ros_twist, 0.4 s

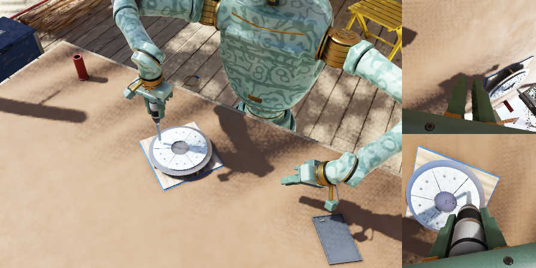R 546 -186 189, 0 1 -100, 1 -100 -1, 33. L 506 258 83, 2 -67 -74, 57 -60 56, 10. Base. Camera 1157 340 976, -57 -34 -75, -51 86 0

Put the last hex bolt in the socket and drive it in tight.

right_twist: {linear: {x: 0.000, y: 0.000, z: 0.000}, angular: {x: 0.00, y: 0.00, z: 0.00}}
right_gripper: {position: 0.023}
left_twist: {linear: {x: 0.012, y: 0.048, z: -0.011}, angular: {x: 0.24, y: 0.46, z: 0.49}}
left_gripper: {position: 0.010}
cmd_vel: {linear: {x: 0.000, y: 0.000}, angular: {z: 0.000}}
